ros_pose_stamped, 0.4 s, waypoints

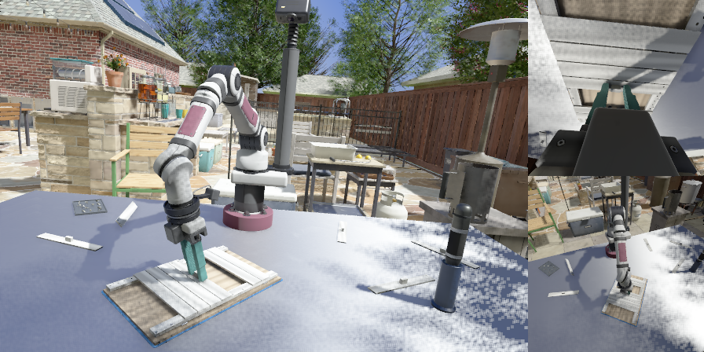R 418 -79 33, -19 17 -97, -66 -75 0, 27. Camera 1064 57 396, -98 -1 -21, -3 100 7
pose: {position: {x: 0.4182, y: -0.0792, z: 0.0335}, orientation: {x: -0.927, y: 0.352, z: 0.118, w: 0.047}}
gripper: {position: 0.0267}

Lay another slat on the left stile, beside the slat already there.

pose: {position: {x: 0.4160, y: -0.0669, z: 0.0548}, orientation: {x: -0.934, y: 0.336, z: 0.114, w: 0.045}}
